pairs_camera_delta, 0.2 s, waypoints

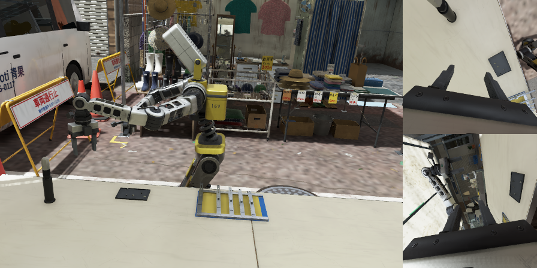R -392 -23 1764, 7 35 -93, -4 94 35, 40. L -487 66 1435, -5 94 35, 74 -20 64, 70. Base. Camera 1608, 5 -94 -34

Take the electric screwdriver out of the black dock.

R: position x=-1 y=+0 z=+0 rotation rx=+0.0 ry=+0.0 rz=-0.1 | L: position x=-1 y=+1 z=+0 rotation rx=+0.0 ry=+0.0 rz=-0.1 | base forward=+56 left=+0 turn_left=+0.0
